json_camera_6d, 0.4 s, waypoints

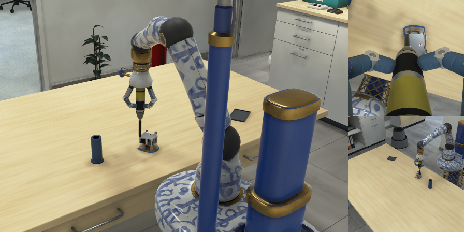R -127 -34 1678, -5 90 44, 87 -18 46, 29, tips 0 -22 131, 23 10 131, -17 12 130. Base. Camera 884, 3 -90 -43
{"arm": {"position": [-0.127, -0.034, 1.678], "rotation": [-0.492, -0.404, 0.771, 0.869, -0.179, 0.461], "gripper": 0.029, "thumb": [0.000, -0.022, 0.131], "index": [0.023, 0.010, 0.131], "middle": [-0.017, 0.012, 0.130]}, "base": [0.000, 0.000, 0.000]}

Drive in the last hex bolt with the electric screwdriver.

{"arm": {"position": [-0.127, -0.034, 1.679], "rotation": [-0.485, -0.393, 0.782, 0.874, -0.188, 0.447], "gripper": 0.014, "thumb": [0.000, -0.007, 0.122], "index": [0.002, 0.001, 0.117], "middle": [0.001, 0.000, 0.117]}, "base": [0.000, 0.000, 0.000]}
